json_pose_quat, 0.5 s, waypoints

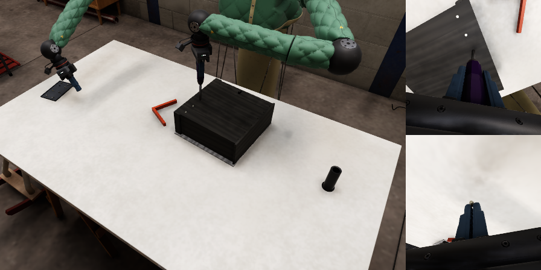R 816 -552 833, -3 47 -88, -71 -63 -31, 2. L 628 42 1037, 0 0 -100, -68 -74 0, 27. Base. Camera 1525 628 1758, -59 -38 -71, -54 84 0
{"right": {"position": [0.816, -0.552, 0.833], "rotation": [0.215, -0.897, 0.372, 0.107], "gripper": 0.002}, "left": {"position": [0.628, 0.042, 1.037], "rotation": [0.002, -0.931, 0.364, -0.002], "gripper": 0.027}, "base": [0.000, 0.000, 0.000]}

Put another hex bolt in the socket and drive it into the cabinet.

{"right": {"position": [0.784, -0.465, 0.853], "rotation": [0.302, -0.945, 0.117, 0.050], "gripper": 0.000}, "left": {"position": [0.628, 0.042, 1.031], "rotation": [0.000, -0.931, 0.364, -0.001], "gripper": 0.018}, "base": [0.000, -0.001, -0.001]}
